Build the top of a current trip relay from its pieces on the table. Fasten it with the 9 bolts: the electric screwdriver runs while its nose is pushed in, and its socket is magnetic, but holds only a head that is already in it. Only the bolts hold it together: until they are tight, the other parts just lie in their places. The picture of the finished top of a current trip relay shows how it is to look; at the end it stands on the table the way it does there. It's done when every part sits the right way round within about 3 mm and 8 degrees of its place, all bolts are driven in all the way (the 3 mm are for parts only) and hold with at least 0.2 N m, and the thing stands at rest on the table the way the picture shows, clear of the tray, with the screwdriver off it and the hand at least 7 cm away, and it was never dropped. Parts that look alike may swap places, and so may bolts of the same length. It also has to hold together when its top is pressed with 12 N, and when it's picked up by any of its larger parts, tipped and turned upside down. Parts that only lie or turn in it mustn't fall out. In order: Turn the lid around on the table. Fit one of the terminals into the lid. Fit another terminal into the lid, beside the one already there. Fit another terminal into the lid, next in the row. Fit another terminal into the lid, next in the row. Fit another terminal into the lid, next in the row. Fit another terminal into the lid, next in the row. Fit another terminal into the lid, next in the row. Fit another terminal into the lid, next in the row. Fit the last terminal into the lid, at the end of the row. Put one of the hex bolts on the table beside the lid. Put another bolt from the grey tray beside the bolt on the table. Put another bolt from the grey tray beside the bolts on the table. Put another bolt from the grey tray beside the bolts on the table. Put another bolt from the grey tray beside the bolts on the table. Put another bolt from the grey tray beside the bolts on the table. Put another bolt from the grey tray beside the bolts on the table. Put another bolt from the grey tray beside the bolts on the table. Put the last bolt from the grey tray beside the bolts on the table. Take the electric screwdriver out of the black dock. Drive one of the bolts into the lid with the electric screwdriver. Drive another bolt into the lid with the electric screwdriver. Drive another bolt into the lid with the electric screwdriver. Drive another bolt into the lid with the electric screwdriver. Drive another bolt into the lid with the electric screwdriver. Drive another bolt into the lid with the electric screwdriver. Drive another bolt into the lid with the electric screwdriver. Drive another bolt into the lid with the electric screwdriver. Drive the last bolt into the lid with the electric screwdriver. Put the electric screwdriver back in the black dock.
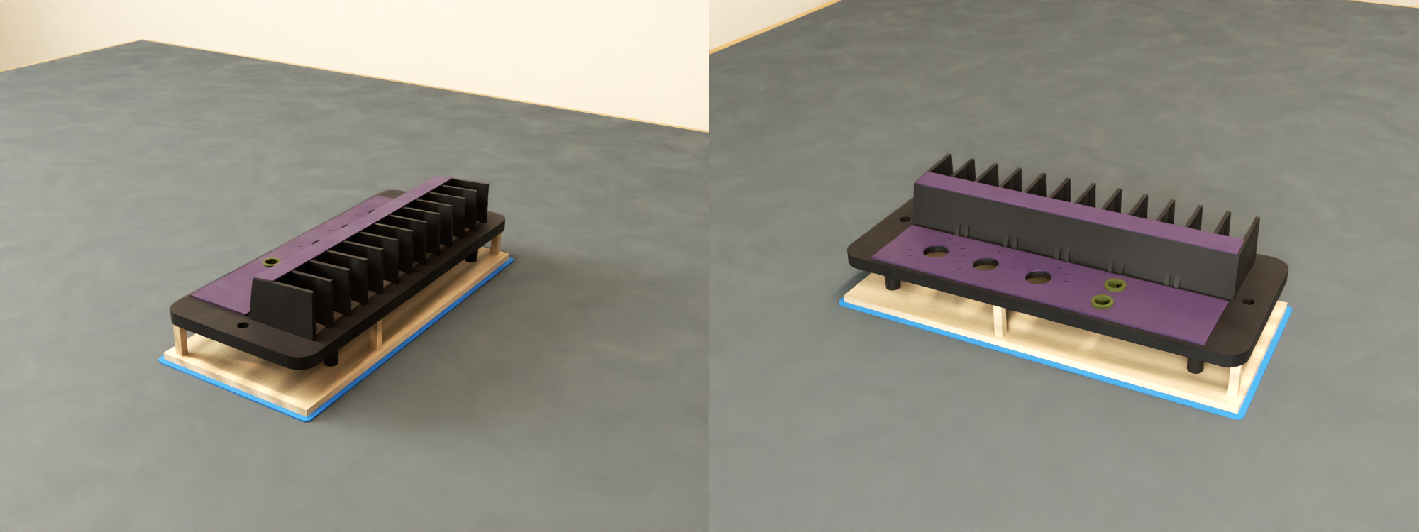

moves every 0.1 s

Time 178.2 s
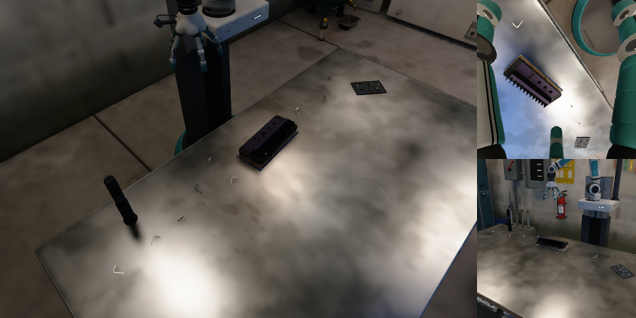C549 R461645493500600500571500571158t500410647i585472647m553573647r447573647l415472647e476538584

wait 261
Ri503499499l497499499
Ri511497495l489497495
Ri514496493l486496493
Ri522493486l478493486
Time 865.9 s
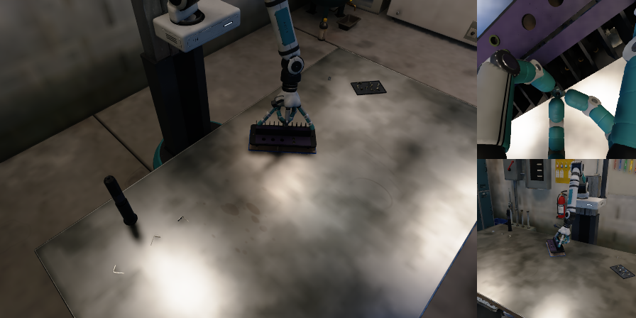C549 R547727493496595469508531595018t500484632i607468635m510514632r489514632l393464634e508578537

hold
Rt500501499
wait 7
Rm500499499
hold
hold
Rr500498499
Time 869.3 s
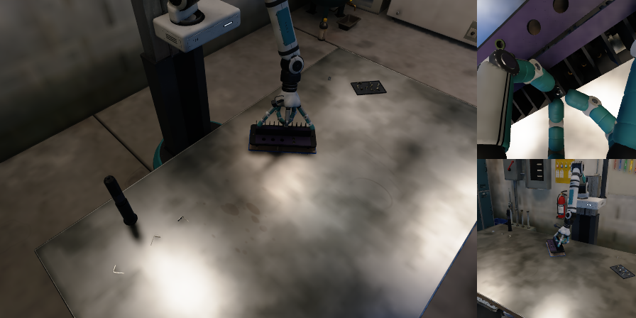C549 R547727492496593463507537592020t500483632i607468634m510515632r489515632l393464634e509578538

R498499501485499501500i504499497m501501500r499501500l501500500
R499498500485500501500i500500501
R500497498489500500500t500496500i499499501m503503500r498503500l497500498
R500497496494500500500t500499500i499499501m501501500r500501500
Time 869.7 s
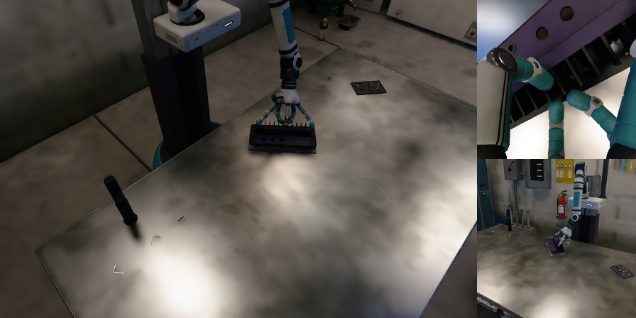C549 R547726491496584447506554584025t500480632i609467634m512517633r487517632l393464633e513580542

R500497495t500496500m502503500r498503500
R499497495t500494500i502498498m504505500r496505500l498500498
R499497495t500493500i503498497m505506499r495506499l497500498
Ri504497496m505504499r495506499l497500497
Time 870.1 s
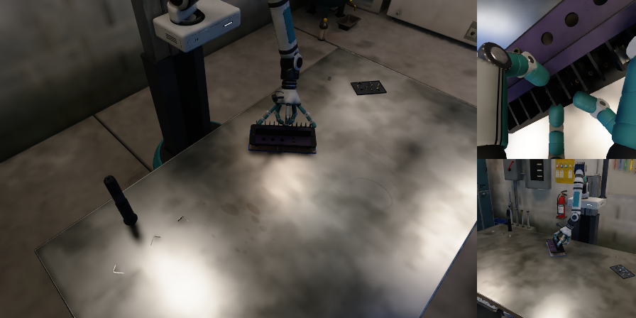C549 R547725489495584446506554584038t500474632i610465632m516523632r484522632l389464631e512580542

R499498500t500497500r498503500
R498497503t500502500m501500500r500500501l499500499
R499492505m498497501r502497501
R501487506r503496500
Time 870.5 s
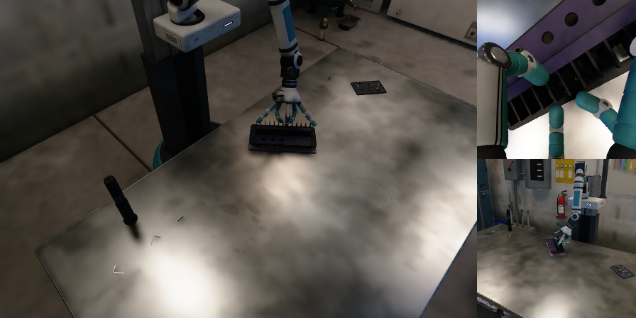C549 R547724490495584446506554584040t500474632i612464630m518524632r483524633l390464632e512579543

R505486506505500500500m497497500r503496500l497499497
R508488505512500499500m499500499r501499499
R510489504516500498500t500504498i499500501m498497498r502497498l500500499
R510489504516500498500t500507496i495501504m497495496r503495496l503501503
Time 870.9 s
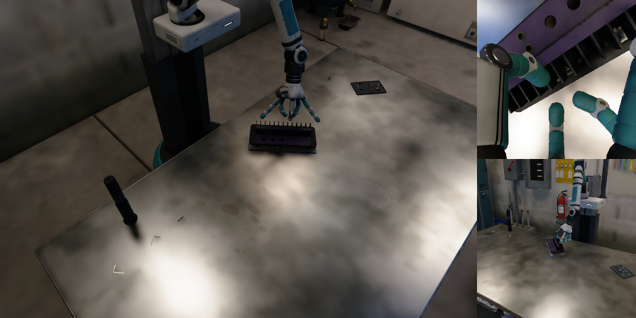C549 R551719493496591458507542590034t500476632i612464630m515521632r485520632l390464632e508574543

R511489504516500498500t500508496i492502507m496495497r504495497l506502505
R511490504514500498500t500505498m497496498l506502505
R506494502509500499500t500494504i504499496m501502503r498503503l496499496
R501498501i505499495
